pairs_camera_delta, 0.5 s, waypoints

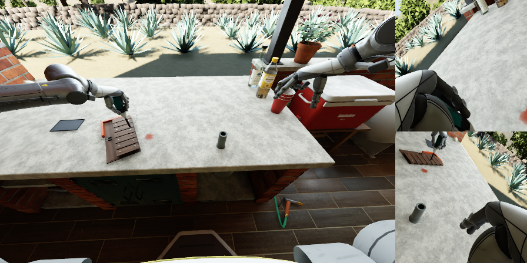R 357 -115 485, 0 70 72, -79 -44 42, 104, tips 9 -10 133, 26 112 135, 7 112 136, -11 43 71. L -368 -105 642, 0 64 77, -49 67 -56, 22, tips 16 -32 133, 25 -65 135, 5 -75 136, -12 -65 131. Base. Camera 550, 0 -69 -72

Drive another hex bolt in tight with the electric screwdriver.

R: position x=+0 y=+0 z=+0 rotation rx=+0.0 ry=-0.1 rz=+0.1 grip=-1 thumb thumb_x=+0 thumb_y=+0 thumb_z=+1 index index_x=+0 index_y=+0 index_z=+0 middle middle_x=+0 middle_y=+0 middle_z=+0 ring ring_x=+0 ring_y=+0 ring_z=-1 | L: position x=+2 y=+8 z=-4 rotation rx=-0.1 ry=+0.4 rz=+0.3 grip=-15 thumb thumb_x=-2 thumb_y=-25 thumb_z=-9 index index_x=-1 index_y=+5 index_z=-2 middle middle_x=+0 middle_y=+16 middle_z=-6 ring ring_x=+0 ring_y=+5 ring_z=-2 | base forward=+0 left=+0 turn_left=+0.0
